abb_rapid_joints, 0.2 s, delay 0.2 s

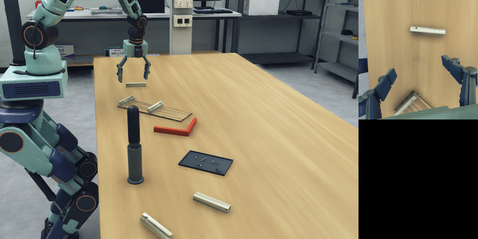R joints 20 33 43 123 -17 32 -73, 390 177 836, -7 22 -97, 96 27 -1, 114. Torso joints 305. Base. Camera 236 -1452 1330, 21 89 -40, 98 -22 2
MoveAbsJ [19.6,33.0,43.3,123.2,-16.7,32.4,-72.6], vmax, fine, tool0;
g_MoveTo 113.9;
Set_torso [305.4];
Set_base [0.0,0.0,0.0];

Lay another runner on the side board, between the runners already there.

MoveAbsJ [-9.4,34.1,29.0,112.2,-22.9,38.1,-36.4], vmax, fine, tool0;
Set_base [0.0,-0.1,0.0];
